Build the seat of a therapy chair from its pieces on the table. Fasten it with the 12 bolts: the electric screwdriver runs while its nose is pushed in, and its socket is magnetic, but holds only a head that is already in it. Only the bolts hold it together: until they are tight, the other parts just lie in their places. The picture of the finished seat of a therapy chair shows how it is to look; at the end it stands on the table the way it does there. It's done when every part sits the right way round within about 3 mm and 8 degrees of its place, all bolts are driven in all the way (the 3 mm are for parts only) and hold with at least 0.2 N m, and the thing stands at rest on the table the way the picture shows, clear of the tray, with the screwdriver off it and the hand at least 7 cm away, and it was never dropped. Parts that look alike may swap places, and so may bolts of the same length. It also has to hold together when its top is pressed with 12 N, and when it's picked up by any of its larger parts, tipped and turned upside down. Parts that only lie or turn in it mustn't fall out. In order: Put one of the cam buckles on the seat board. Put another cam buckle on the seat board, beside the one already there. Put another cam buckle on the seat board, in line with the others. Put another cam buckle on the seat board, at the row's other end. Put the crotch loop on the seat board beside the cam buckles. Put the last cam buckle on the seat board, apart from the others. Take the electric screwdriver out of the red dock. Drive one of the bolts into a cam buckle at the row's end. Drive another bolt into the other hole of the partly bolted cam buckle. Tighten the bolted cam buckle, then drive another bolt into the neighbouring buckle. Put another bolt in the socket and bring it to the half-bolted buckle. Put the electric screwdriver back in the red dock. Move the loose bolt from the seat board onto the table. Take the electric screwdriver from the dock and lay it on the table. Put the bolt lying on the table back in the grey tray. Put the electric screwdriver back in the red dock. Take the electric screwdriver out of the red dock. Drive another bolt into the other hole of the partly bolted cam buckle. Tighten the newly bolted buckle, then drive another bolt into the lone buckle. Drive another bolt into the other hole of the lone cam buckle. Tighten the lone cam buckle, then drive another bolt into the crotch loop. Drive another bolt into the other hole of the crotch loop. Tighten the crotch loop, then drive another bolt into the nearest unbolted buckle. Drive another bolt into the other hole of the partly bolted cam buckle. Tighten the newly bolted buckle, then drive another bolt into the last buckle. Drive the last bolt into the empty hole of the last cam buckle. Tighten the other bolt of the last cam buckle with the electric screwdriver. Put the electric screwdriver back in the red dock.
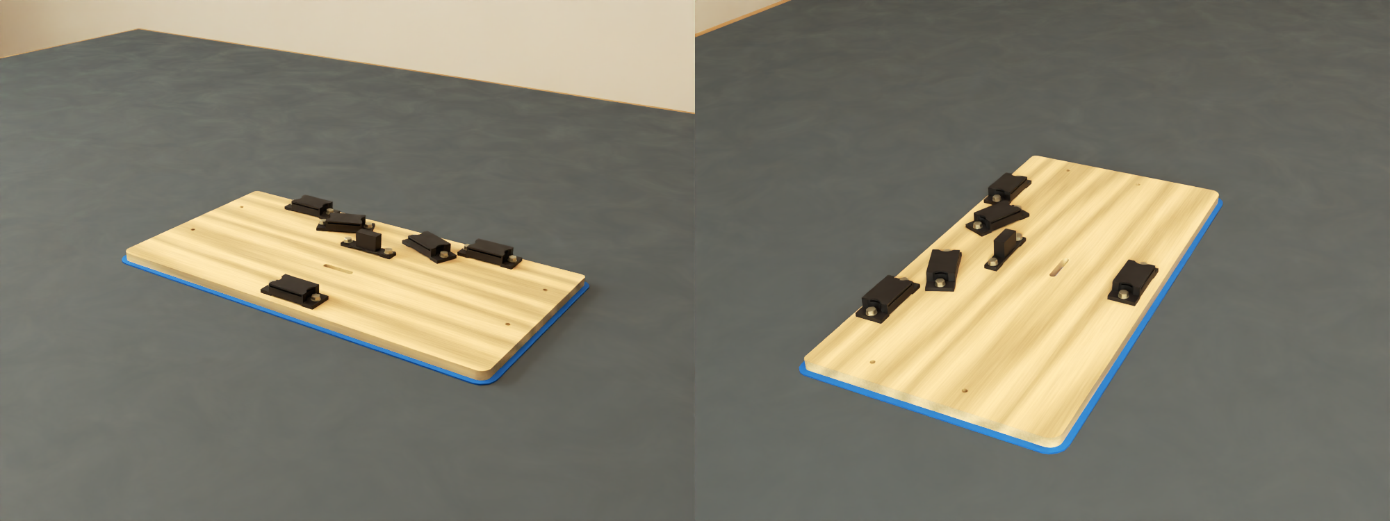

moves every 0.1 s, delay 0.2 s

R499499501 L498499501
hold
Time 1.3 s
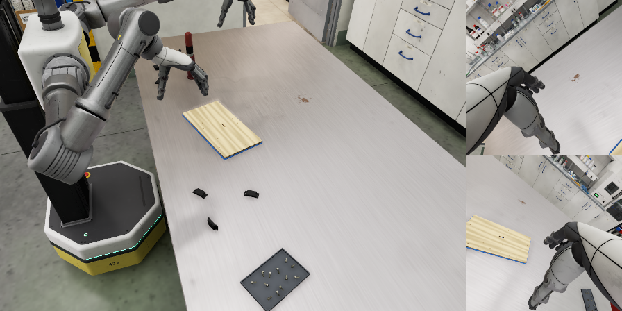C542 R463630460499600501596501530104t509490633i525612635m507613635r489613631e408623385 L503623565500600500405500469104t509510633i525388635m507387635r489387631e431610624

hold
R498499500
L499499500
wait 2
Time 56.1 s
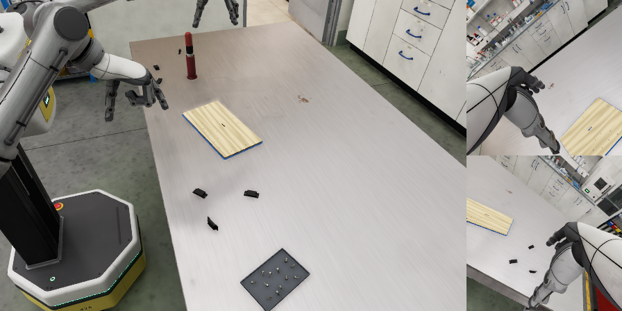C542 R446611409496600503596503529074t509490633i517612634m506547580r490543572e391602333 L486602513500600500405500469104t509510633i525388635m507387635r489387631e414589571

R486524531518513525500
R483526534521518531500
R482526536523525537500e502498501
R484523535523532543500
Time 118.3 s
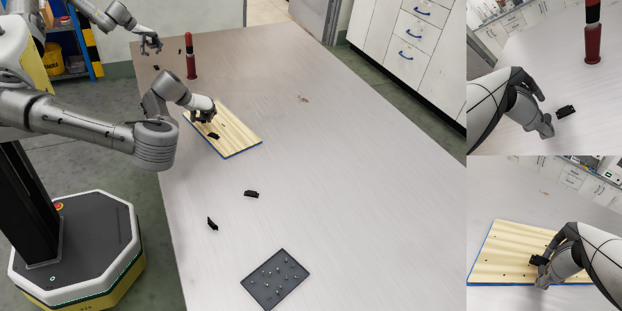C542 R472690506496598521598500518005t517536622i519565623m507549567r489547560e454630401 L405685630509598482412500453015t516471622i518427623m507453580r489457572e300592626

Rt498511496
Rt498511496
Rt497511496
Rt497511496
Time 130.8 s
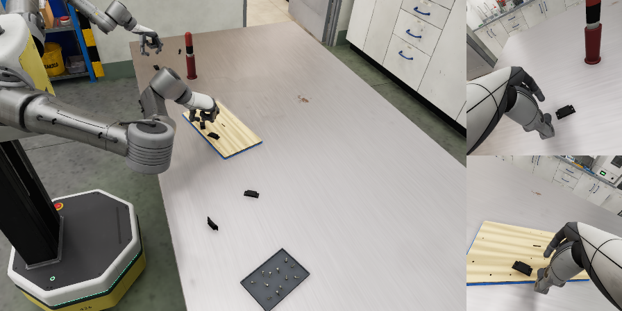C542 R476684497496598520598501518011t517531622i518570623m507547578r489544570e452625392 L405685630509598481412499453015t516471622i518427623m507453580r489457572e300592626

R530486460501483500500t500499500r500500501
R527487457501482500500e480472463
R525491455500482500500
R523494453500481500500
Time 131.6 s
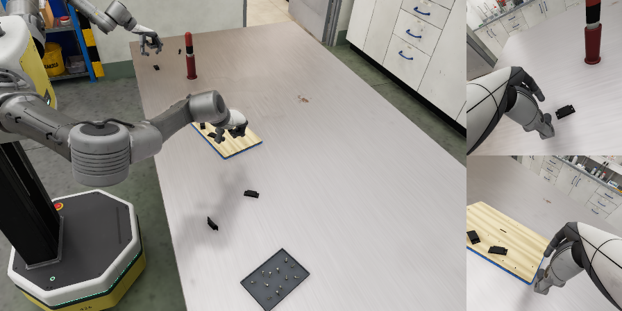C542 R499677460485598516575500566015t516529622i517573624m507547580r489544571e438604366 L405685630509598481412499452015t516471622i518427623m507453580r489457572e300592626

R522504454499480500500
R524507454499480500500
R525509456500481501500e512521512
R524510459500481501500
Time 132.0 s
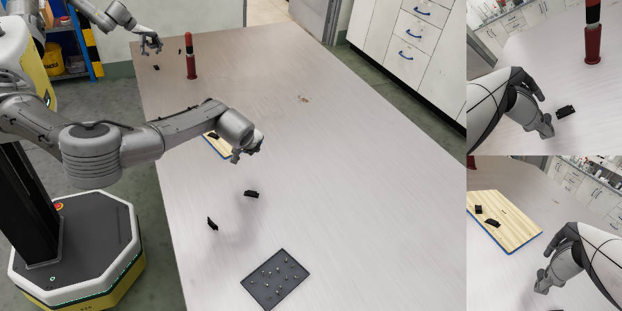C542 R509679440482598511553500585015t516529622i517573624m507547580r489544571e437607365 L405685630510598481412500452015t516471622i518427623m507453580r489457572e300592626

R522512461499482500500
R516512469499486500500
R510508479499490501500
R505503489499494501500
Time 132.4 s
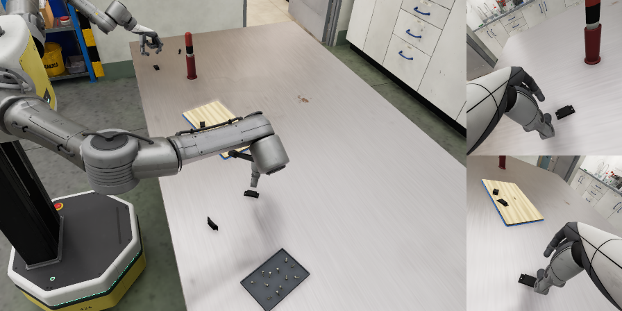C542 R519684423480598507531499595015t516529622i517573624m507547580r489544571e443616372 L405685629509598482412499452015t516471622i518427623m507453580r489457572e300592626

R501501496
hold
hold
hold
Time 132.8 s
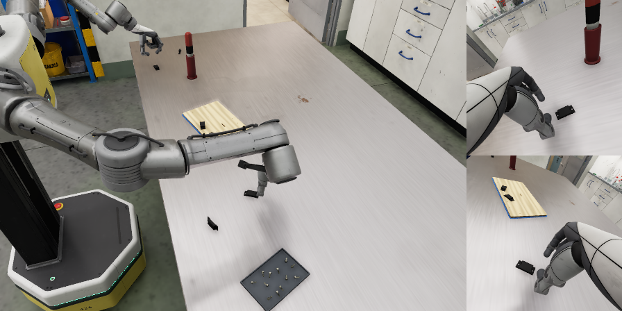C542 R521685420479598506526500597015t516529622i517573624m507547580r489544571e445618376 L405685629509598481412499453015t516471622i518427623m507453580r489457572e300592626

hold
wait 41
L499500499
L501504495
L504510490500501500500
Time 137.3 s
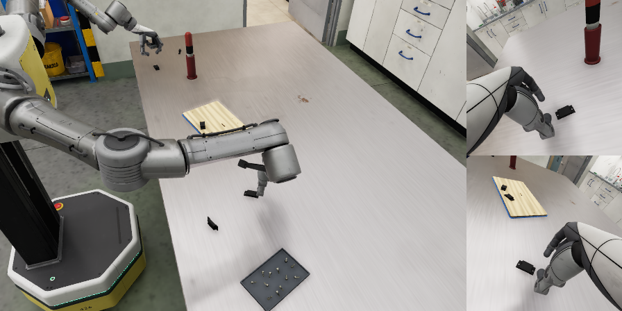C542 R521685420479598505526500597015t516529622i517573624m507547580r489544571e445618376 L405685629509598481412499452015t516471622i518427623m507453580r489457572e300592626

L507516486500502500500
L509520484500502499500
L506521488
L502520495
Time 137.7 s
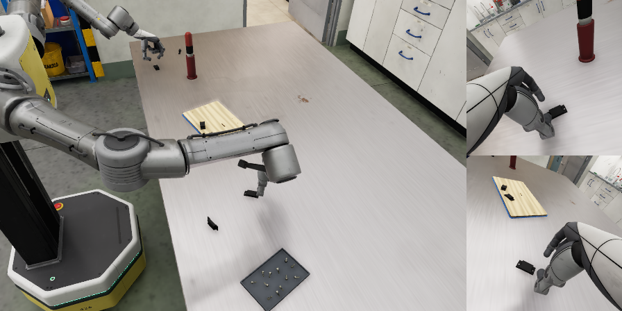C542 R521685420479598505526500597015t516529622i517573624m507547580r489544571e445618376 L408692624509598481411500454015t516471622i518427623m507453580r489457572e301603629

L499514499
L498508500
L499503500
hold
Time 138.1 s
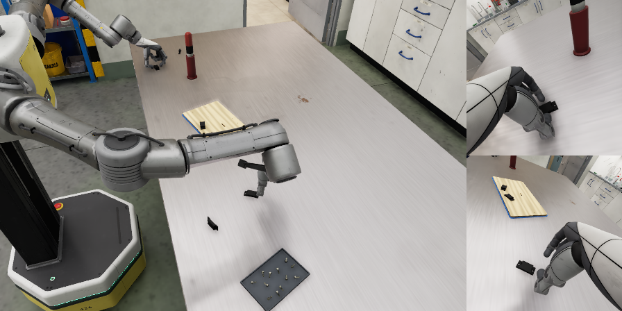C542 R521685420479598505526500597015t516529622i517573624m507547580r489544571e445618376 L409698623510598481411500455015t516471622i518427623m507453580r489457572e301611630

hold
hold
Li500500501
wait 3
Lt500496500i500503500
Lt501495500i501505500
hold
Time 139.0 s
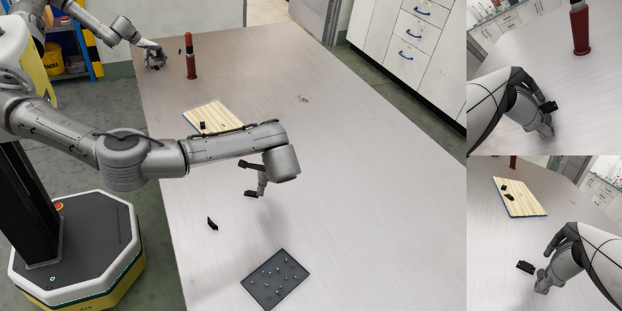C542 R521685420479598505526500597015t516529622i517573624m507547580r489544571e445618376 L409698623510598481411500454014t516471622i518428623m507453580r489457572e302611630

Lt501496500i501504500
Lt501496500i500504500
Li500504501
Lt500501500i499500500
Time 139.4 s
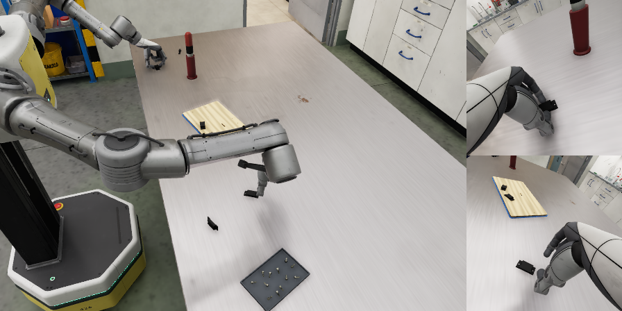C542 R521685420479598505526500597015t516529622i517573624m507547580r489544571e445618376 L409698623510598481411500455007t517466622i519433623m507453580r489457572e302611630

Lt500497499i500503499m500500499r500500499
Lt500493498i501506497m500500497r500500497
Lt501490497i502509496m500500496
Lt500491498r500500497
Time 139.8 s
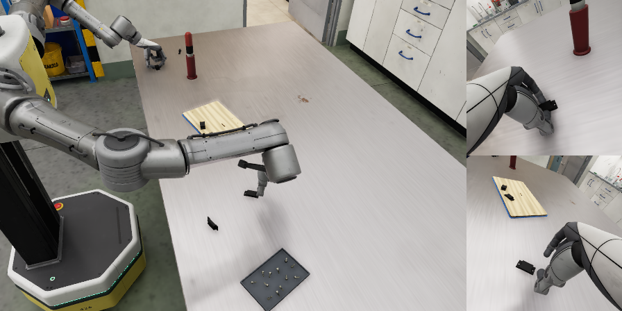C542 R521685420479598505526500597015t516529622i517573624m507547580r489544571e445618376 L409698623510598481411500455005t517465622i518434623m507453579r489457571e302611630

Lt500491498m500500497r500500497
Lt500492498m500500497r500500497
Lt500492498m500500497r500500497
Lt500492498m500500497r500499497
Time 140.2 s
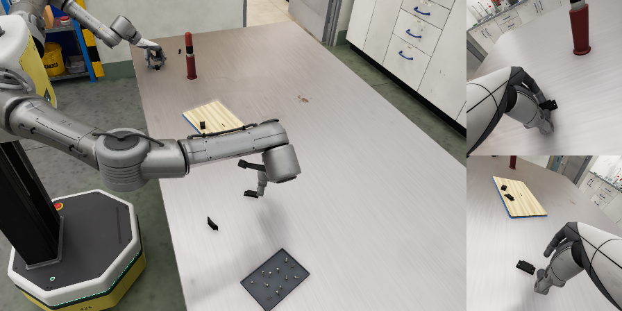C542 R521685420479598505526500597015t516529622i517573624m507547580r489544571e445618376 L409698623510598481411500454004t517464622i519434623m507453575r489457567e302611630

L499497499t500492498m500500497r500499497
L499493499500501500500t500492498m500500497r500499497
L501488495500505500500t500492497m500500497r500499497
L504483489500509500500t500492497m500499497
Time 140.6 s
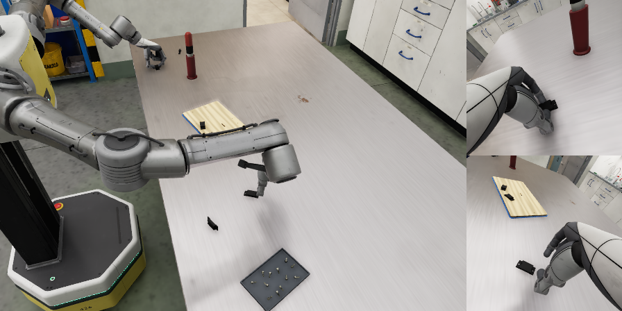C542 R521685420479598505526500597015t516529622i517573624m507547580r489544571e445618376 L409697623509598481411500455004t517464622i519435623m507453571r489456563e302610630

L509482481500516500500t500492497r500499498
L514483472500524500500t500492498m500499499r500498499
L516484468500528500500t500492498m500499499
L516484464500529500500t500492498
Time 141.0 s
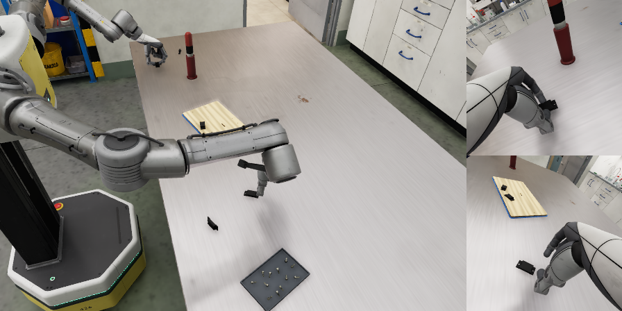C542 R521685420479598505526500597015t516529622i517573624m507547580r489544571e445618376 L413691615505598480403500477004t517464622i519434623m507452568r489454560e305606630

L515485462500529500500t500492497i501508497
L515487460500529500500t500492497
L515489458500529500500t500492497
L516489458500530500500t500492498
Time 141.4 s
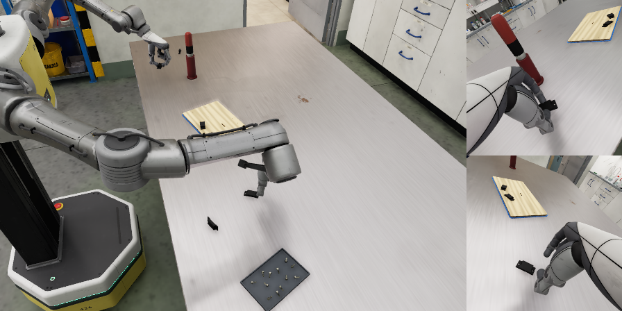C542 R521685420479598505526500597015t516529622i517573624m507547580r489544571e445618376 L419685600496598480402500521005t517464622i519434623m507451567r489453560e315609632

L518490458500530500500t500492498
L519492458499529501500t500492498
L518493457499529501500t500492497
L516495457500529500500t500492497
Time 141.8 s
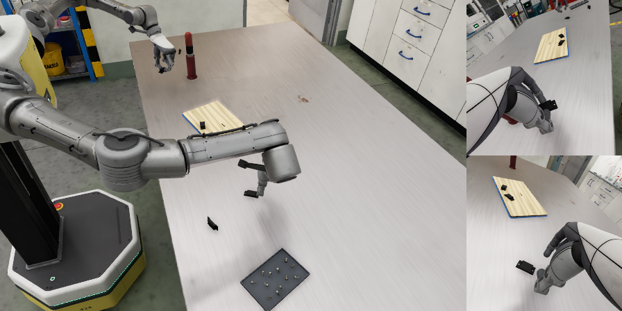C542 R521685420479598505526500597015t516529622i517573624m507547580r489544571e445618376 L427681582488598484421500561005t517464622i519434623m507451567r489453560e332619632

L514496456500529500500t500492497
L513497455500529500500t500492498e557517483
L515498456500529500500t500492498
L518499459500529500500t500492498
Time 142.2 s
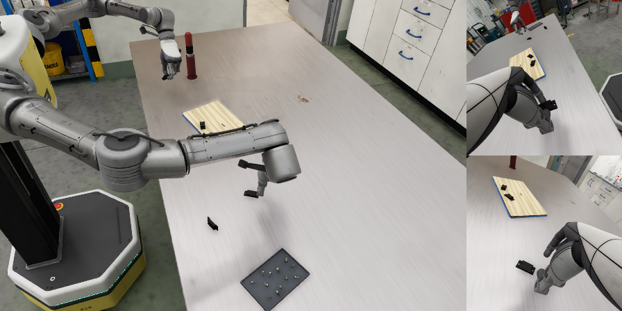C542 R521685420479598505526500597015t516529622i517573624m507547580r489544571e445618375 L434680563482598491455500589005t517464621i519434623m507451567r489453560e356628627

L522501461500529500500t500492497
L525502463500528500500t500492497
L524503464500528500500t500492497
L521504465500529500500t500492498
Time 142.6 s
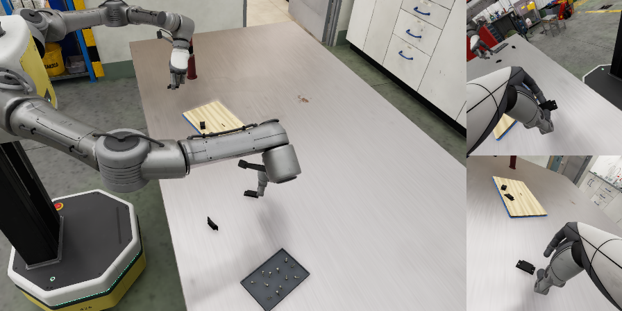C542 R521685420479598505526500597015t516529622i517573624m507547580r489544571e445618375 L444680546479598500498500600005t517464621i519434623m507451567r489453560e381634613

L520505466501529499500t500492498e549499450
L520506467501528499500t500492498
L518507468500528499500t500492498
L515510469500529499500t500492497
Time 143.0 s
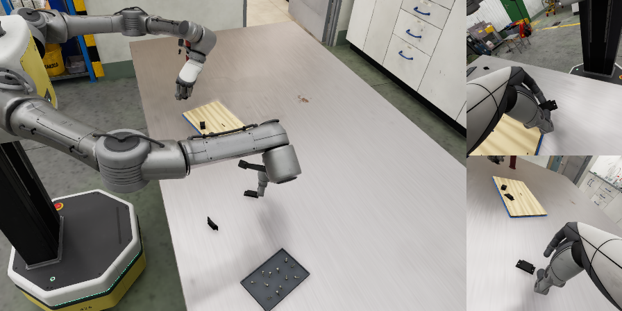C542 R521685420479598505526500597015t516529622i517573624m507547580r489544571e445618375 L454683531481598509541500591005t517464622i519434623m507451567r489453560e403634592

L514511471501528499500t500492497e531490442
L513511473501527499500t500492497e528481442
L510508480501521499500t500492498e520482452
L507505487500514499500t500492498
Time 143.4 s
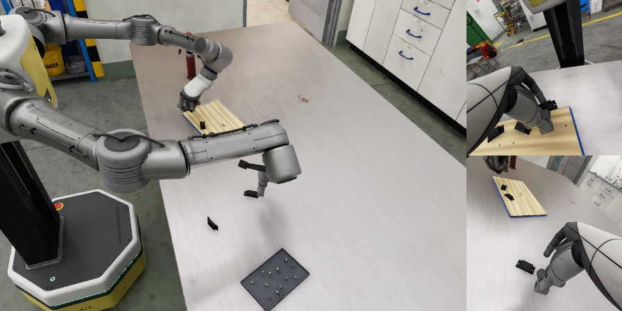C542 R521685420479598505526500597015t516529622i517573624m507547580r489544571e445617375 L462688518486598515575500566005t517464621i519435623m507451567r489453560e416630568

L503502495500507499500t500492498
Lt500492497
Lt500492497
L499499500500500499500t500492497
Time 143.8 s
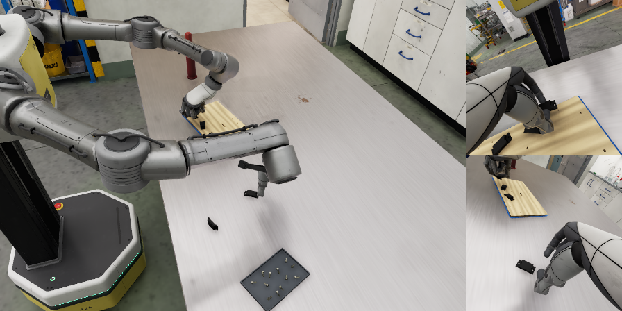C542 R521686420479598505526500597015t516529622i517573624m507547580r489544571e445617375 L464690514489598517583500556005t517464622i519435623m507451567r489453560e419629560

Lt500492498
Lt500492498
Lt500492498
Lt500492497
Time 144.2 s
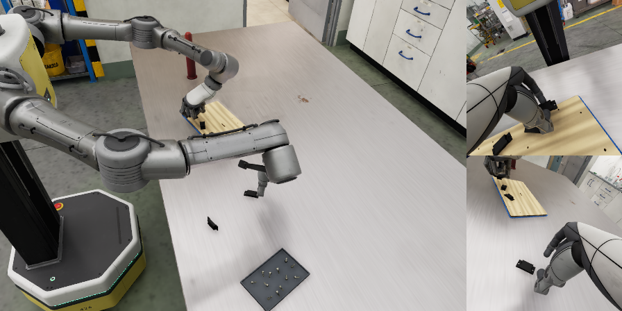C542 R521686420479598505526500597015t516529622i517573624m507547580r489544571e445617375 L464690514489598517583499555005t517464622i519435623m507451567r489453560e419628559

Lt500492497
Lt500492497
Lt500492498
Lt500492498
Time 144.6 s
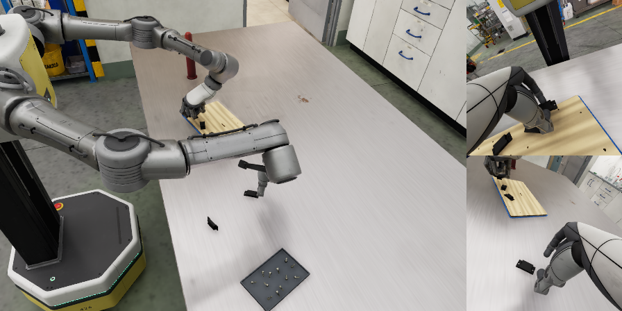C542 R521685420479598505526500597015t516529622i517573624m507547580r489544571e445617375 L464690514489598517583499555005t517464621i519434623m507451567r489453560e419628560

Lt500492498
Lt500492497
Lt500492497
Lt500492497
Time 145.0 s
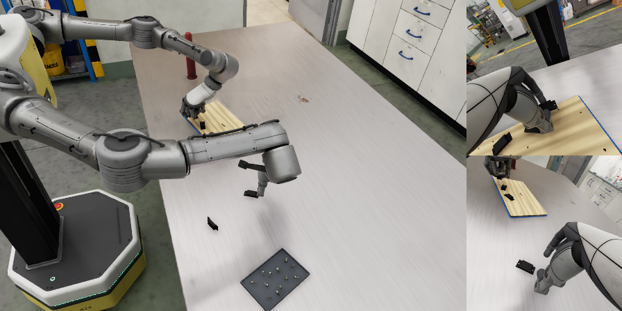C542 R521685420479598505526500597015t516529622i517573624m507547580r489544571e445617375 L464690514489598517583499555005t517464622i519435623m507451567r489453560e419628560

Lt499492498
Lt499492498
Lt499492498
Lt499492497
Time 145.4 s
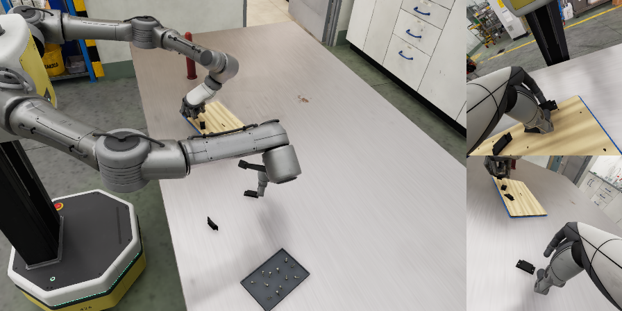C542 R521685420479598505526500597015t516529622i517573624m507547580r489544571e445617375 L464690514489598517583499556005t517464622i519435623m507451567r489453560e419628560

Lt499492497
Lt499492497
Lt499492498
Lt499492498
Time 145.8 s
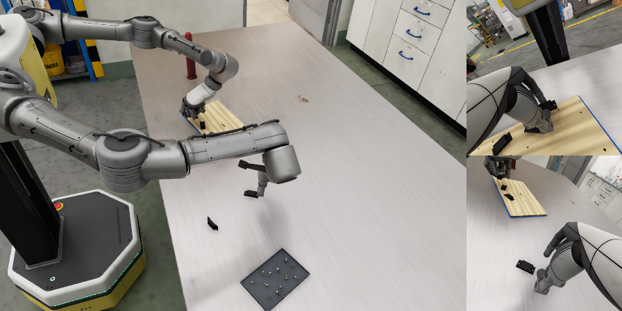C542 R521685420479598505526500597015t516529622i517573624m507547580r489544571e445617375 L464690514489598517583499556005t517464621i519435623m507451567r489453560e419628560

Lt499492498
Lt499492497
Lt499492497
Lt499492497
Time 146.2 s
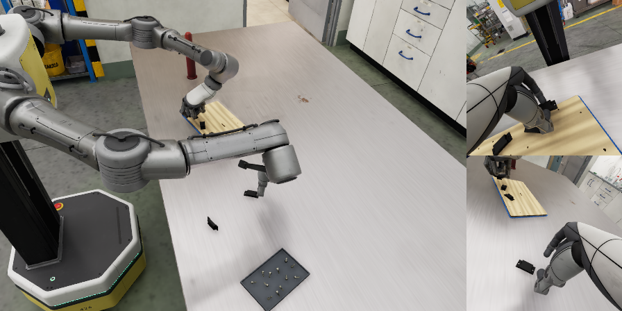C542 R521685420479598505526500597015t516529622i517573624m507547580r489544571e445617375 L464690514489598517583499556005t517464622i519435623m507451567r489453560e419628560

Lt499492497
Lt499492498
Lt499492498
Lt499492498
Lt499492497
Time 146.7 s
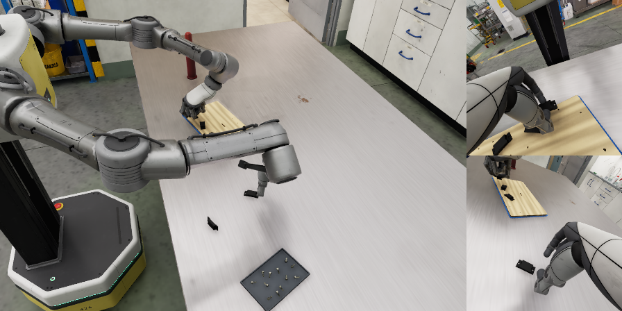C542 R521685420479598505526500597015t516529622i517573624m507547580r489544571e445617375 L464690514489598517583499556005t517464622i519435623m507451567r489453560e419628560

Lt499492497
Lt499492497
Lt499492498
Lt499492498
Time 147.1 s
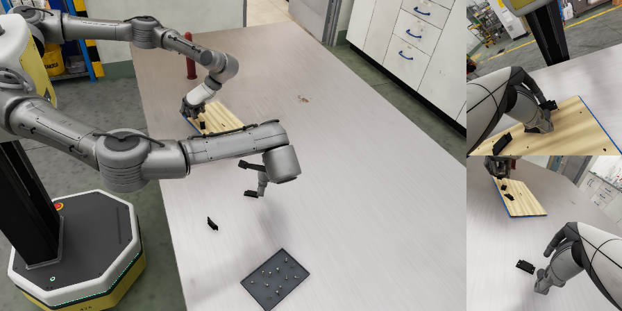C542 R521685420479598505526500597015t516529622i517573624m507547580r489544571e445617375 L464690514489598517583499556005t517464621i519435623m507451567r489453560e419628560

Lt499492498
L498500501t499492497
L498505501500499500500t499492497
L497510501500497500500t499492497
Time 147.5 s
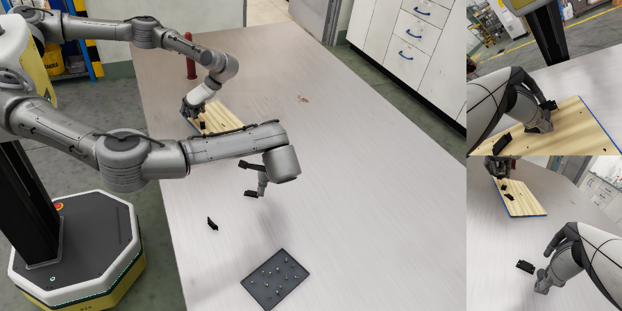C542 R521685420479598505526500597015t516529622i517573624m507547580r489544571e445617375 L464690514489598517583499555005t517464622i519435623m507451567r489453560e419629560

L497512501500497500500t499492497
L498511502500498500500t499492498
L498508501t499492498
L498504500t499492498
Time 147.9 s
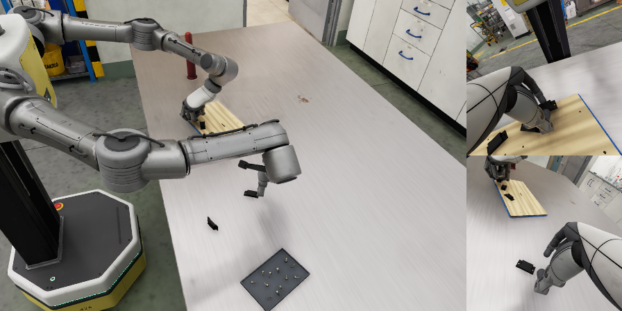C542 R521685420479598505526500597015t516529622i517573624m507547580r489544571e445617375 L464694514488598517581500558005t517464621i519434623m507451567r489453560e419632560

L498501500t499492497
Lt499492497
Lt499492497
Lt499492497
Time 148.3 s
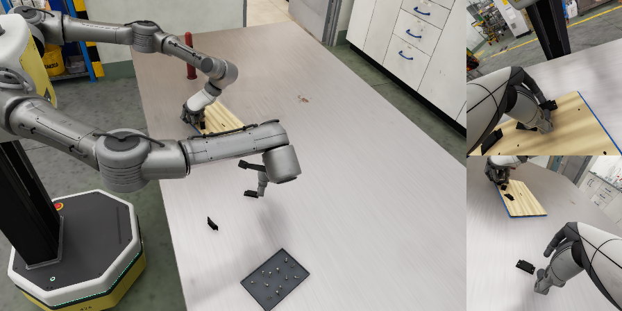C542 R521685420479598505526500597015t516529622i517573624m507547580r489544571e445617375 L464696514488598517581500559005t517464622i519435623m507451567r489453560e418633560

Lt499492498
Lt499492498
Lt499492498
Lt499493497
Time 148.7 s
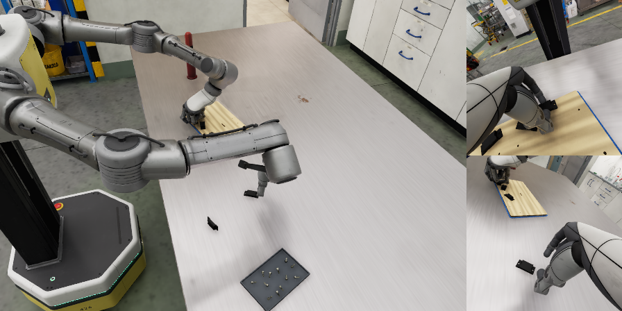C542 R521685420479598505526500597015t516529622i517573624m507547580r489544571e445617375 L464696514488598517581500559005t517464622i519434623m507451567r489453560e418633560

Lt499497499i500503499
Lt500501500i500499500
hold
Li500499500
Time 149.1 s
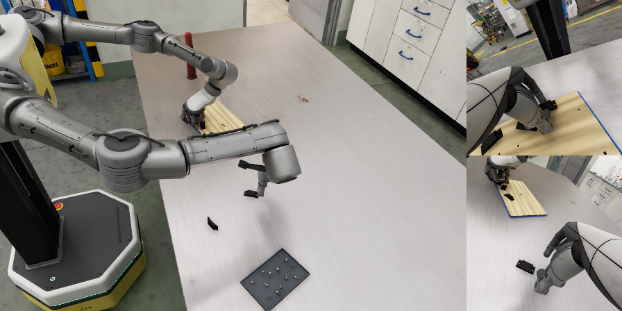C542 R521685420479598505526500597015t516529622i517573624m507547580r489544571e445617375 L464696514488598517581500559006t517465622i519434623m507451567r489453560e418633560

Lt500501500
Lt500502500i500498500
Lt499506500i499494500m500501502r500501502
Lm500501506r500502505
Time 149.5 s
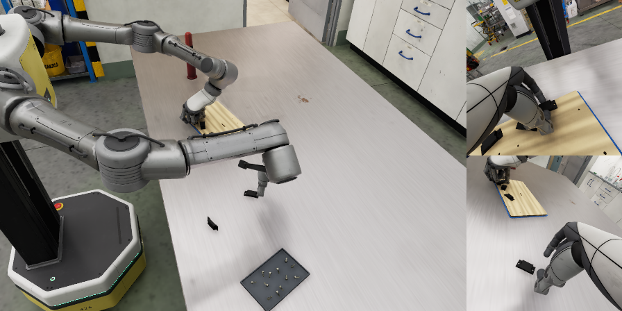C542 R521685420479598505526500597015t516529622i517573624m507547580r489544571e445617375 L464696514488598517581500559008t517466622i519433623m507451567r489453560e418633560

Lr500501505
Lm500500507r500501506
L499498501m500500506r500501505e502496496
L499495500m500500506r500501505
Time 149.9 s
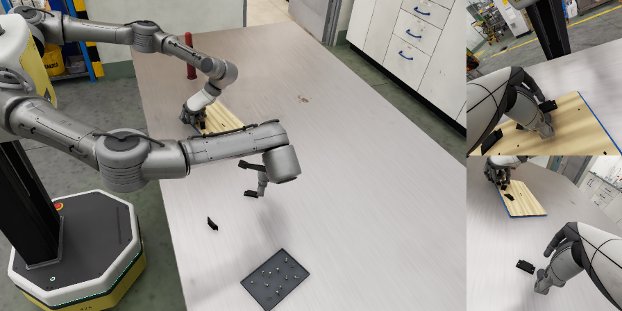C542 R521685420479598505526500597015t516529622i517573624m507547580r489544571e445617375 L464696514488598517581500559015t516471622i518427623m507452573r489455565e418633560

L500489500r500501503
L500484499r500501502
L501482496
L503480492
